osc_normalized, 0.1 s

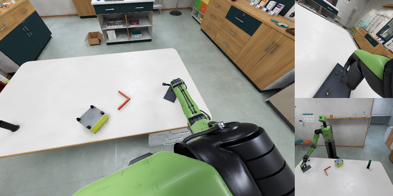R 564 -434 802, 7 -2 -100, 74 -67 6, 0, tips 18 40 106, 19 54 108, 7 44 69, -10 41 61. Base. Head -22 56. Camera 116 -27 1505, 52 -21 -83, -38 -93 0

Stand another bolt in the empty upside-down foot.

[0.051, 0.061, 0.031, -0.040, 0.021, 0.094, 1.00, 0.000, 0.000, 0.000, 0.000, 0.000, 0.000, 0.000, 0.000, 0.000, 0.000, 0.000, 0.000, 0.000, 0.000, 0.000, 0.000, 0.000]
